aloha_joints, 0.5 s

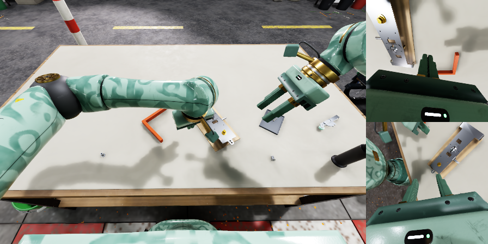R joints 68 65 -48 114 142 -105 -1, 432 -236 209, -10 53 -84, 98 -12 -19, 45. L joints 87 8 -91 102 97 -113 -31, 459 -30 100, 28 2 -96, -31 95 -7, 2. Torso joints 261. Base. Camera 171 -1 526, 58 -1 -81, -1 -100 0
[1.527, 0.137, -1.588, 1.779, 1.694, -1.977, -0.534, 0.02, 1.183, 1.126, -0.841, 1.982, 2.479, -1.839, -0.015, 0.41, 0.261, 0.000, 0.000, 0.000]

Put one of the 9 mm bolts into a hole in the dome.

[1.475, 0.119, -1.633, 1.952, 1.478, -1.980, -0.930, 0.00, 1.113, 0.699, -0.870, 1.654, 2.610, -2.095, -0.722, 0.12, 0.262, 0.000, 0.000, 0.000]
